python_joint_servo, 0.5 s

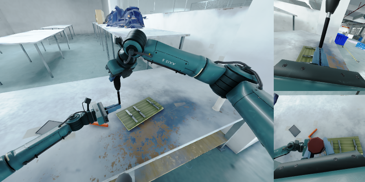R joints 93 18 -74 92 -109 74 35, 549 47 1093, 50 41 -77, 63 -78 -1, 30. L joints 39 41 -57 93 -30 24 -98, 534 48 927, 42 -91 -1, -91 -42 0, 3. Torso joints 368. Base. Camera 117 -9 1313, 82 -8 -57, -10 -99 0
right.servo_j([1.620, 0.320, -1.287, 1.605, -1.905, 1.291, 0.619])
right.gripper.move(0.030)
left.servo_j([0.674, 0.724, -0.992, 1.623, -0.517, 0.413, -1.708])
left.gripper.move(0.003)
torso.move(0.368)
base.move(0.000, 0.000, 0.000)

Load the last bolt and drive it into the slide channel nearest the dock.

right.servo_j([1.617, 0.320, -1.291, 1.607, -1.911, 1.290, 0.621])
right.gripper.move(0.001)
left.servo_j([0.662, 0.717, -0.978, 1.617, -0.513, 0.423, -1.721])
left.gripper.move(0.018)
